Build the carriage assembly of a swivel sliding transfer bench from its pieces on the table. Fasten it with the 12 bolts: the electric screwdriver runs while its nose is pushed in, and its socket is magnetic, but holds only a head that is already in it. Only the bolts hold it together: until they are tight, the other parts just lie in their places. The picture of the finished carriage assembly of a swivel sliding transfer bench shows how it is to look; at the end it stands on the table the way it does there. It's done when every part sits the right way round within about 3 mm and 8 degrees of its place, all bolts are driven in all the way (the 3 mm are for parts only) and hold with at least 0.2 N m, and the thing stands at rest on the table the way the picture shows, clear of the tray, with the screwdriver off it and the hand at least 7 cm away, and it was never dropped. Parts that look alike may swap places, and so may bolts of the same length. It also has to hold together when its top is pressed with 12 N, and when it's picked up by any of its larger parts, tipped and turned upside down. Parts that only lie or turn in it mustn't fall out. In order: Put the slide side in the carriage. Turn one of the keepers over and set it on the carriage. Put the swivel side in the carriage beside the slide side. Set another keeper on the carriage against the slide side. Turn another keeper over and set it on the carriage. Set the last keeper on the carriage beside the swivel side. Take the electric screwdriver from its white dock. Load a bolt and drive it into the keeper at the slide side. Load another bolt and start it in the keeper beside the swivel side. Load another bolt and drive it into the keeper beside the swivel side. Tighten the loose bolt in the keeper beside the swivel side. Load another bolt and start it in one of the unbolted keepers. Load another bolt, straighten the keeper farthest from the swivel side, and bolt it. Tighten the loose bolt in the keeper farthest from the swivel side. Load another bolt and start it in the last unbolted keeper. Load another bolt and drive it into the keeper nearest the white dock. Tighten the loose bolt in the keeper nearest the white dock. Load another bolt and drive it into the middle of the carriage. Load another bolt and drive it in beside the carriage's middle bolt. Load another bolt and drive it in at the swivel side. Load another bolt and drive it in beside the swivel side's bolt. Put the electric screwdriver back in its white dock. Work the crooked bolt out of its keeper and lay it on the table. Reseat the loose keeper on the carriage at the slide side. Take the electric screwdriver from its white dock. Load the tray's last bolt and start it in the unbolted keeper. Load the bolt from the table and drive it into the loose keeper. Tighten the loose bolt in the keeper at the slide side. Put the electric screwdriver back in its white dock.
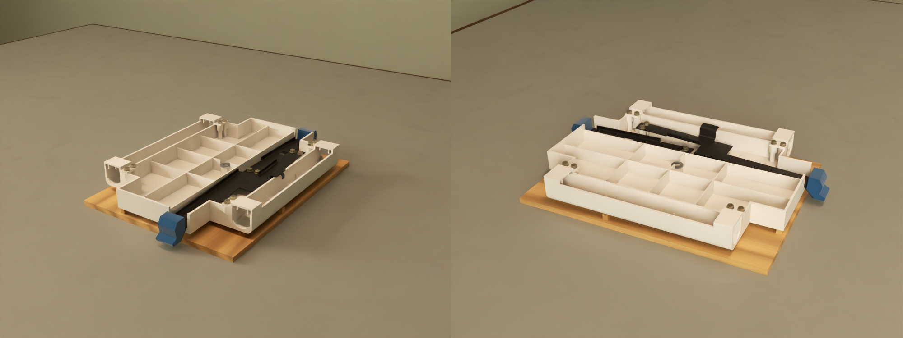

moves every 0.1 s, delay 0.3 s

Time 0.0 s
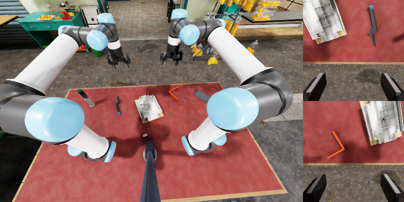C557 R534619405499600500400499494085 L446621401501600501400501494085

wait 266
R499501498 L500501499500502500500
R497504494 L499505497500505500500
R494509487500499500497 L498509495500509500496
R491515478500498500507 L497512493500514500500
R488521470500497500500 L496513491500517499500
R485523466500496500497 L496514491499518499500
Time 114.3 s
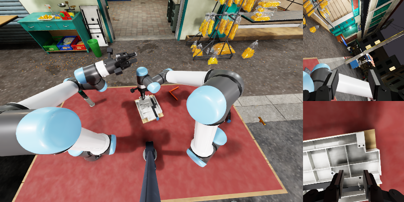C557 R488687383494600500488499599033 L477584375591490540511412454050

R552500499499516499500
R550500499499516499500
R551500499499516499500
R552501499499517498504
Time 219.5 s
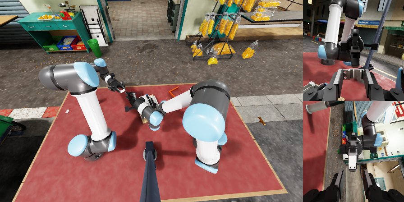C557 R457647359431513571505403523032 L444650374570488429429481433035

L500500500
hold
hold
hold
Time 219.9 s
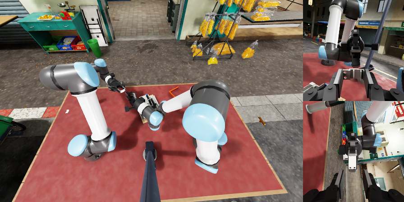C557 R457647359430513571505403523032 L444651374570487429428481433035

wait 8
R499500502
R496501504500501500500
R492502508500503499503
R487503513500504499500
R485504514500504499493
R487504513500503499500
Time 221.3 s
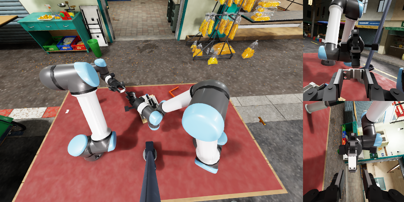C557 R456647360431514571505403523032 L444651374570487429428481433035

R490503510499502499500
R493502508
R494501506
R496501505
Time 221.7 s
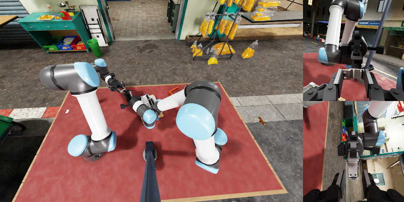C557 R449649366436515575504403523029 L444651374570487429428481433035

R497500503
hold
hold
R500500500501500500495
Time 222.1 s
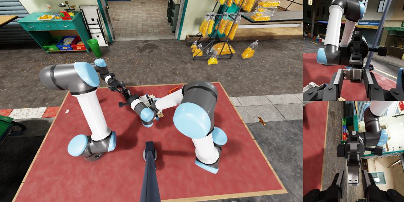C557 R448650369436516575504403524029 L444651374570487429428481433035

hold
R500500500500500500500
hold
hold
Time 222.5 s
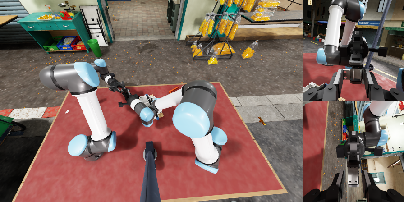C557 R447650369436515575504403523023 L444651374570487429428481433035

R500500500500500500476
hold
hold
hold
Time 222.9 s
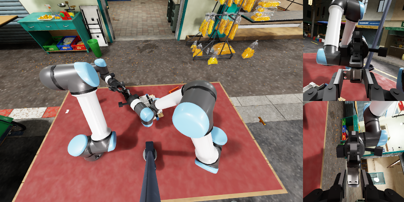C557 R447650369436515575504403523018 L444651374570487429428481433035

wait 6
L500500500500500500515
hold
hold
hold
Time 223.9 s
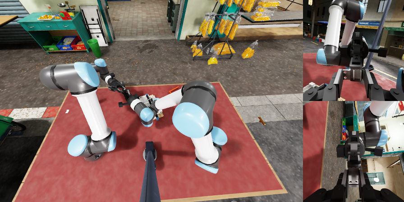C557 R447650369436515575504403523016 L444651374570487430428481433035

hold
hold
hold
hold
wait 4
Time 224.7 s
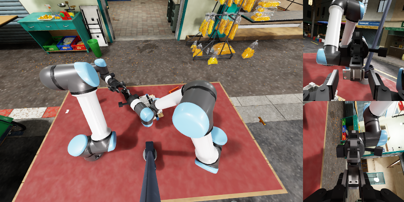C557 R447649369436515575504403523016 L444651374570487430428481433050

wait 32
R500500499
R503499496 L496501503
R507498492 L491502508
R512502489497500498500 L483504517
R515507486493501495500 L475504523501500501500
R515511487489501492500 L466501517502500505500
R513515490486501490500 L459495506504500509500
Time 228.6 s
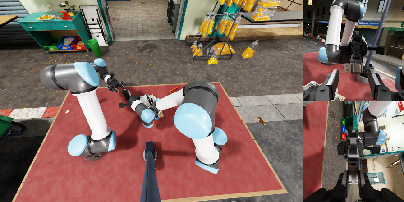C557 R450650365436517575503403525016 L440651378570487430429481433050

R512517491485501489500 L454490497506500513500
R512516491485501488500 L453488492507500516500
R513515491485501488500 L452488490507499516500
R514516491484501489500 L451489489507499516500
